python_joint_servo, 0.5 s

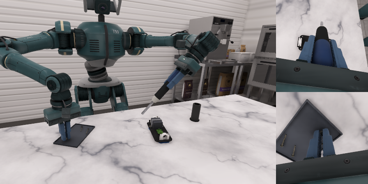R joints 77 47 -98 93 -100 73 26, 476 -241 22, 0 0 -100, 37 -93 0, 6. L joints 93 32 -94 57 -48 87 -84, 558 147 218, -22 -58 -78, -95 31 4, 31. Torso joints 358. Base. Camera 1051 -213 373, -86 40 -31, 41 91 4
right.servo_j([1.352, 0.818, -1.716, 1.620, -1.739, 1.280, 0.461])
right.gripper.move(0.006)
left.servo_j([1.618, 0.561, -1.637, 0.996, -0.841, 1.511, -1.462])
left.gripper.move(0.031)
torso.move(0.358)
base.move(0.000, 0.000, 0.000)

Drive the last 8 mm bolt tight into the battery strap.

right.servo_j([1.340, 0.813, -1.719, 1.610, -1.746, 1.269, 0.461])
right.gripper.move(0.021)
left.servo_j([1.618, 0.563, -1.636, 0.998, -0.839, 1.511, -1.462])
left.gripper.move(0.001)
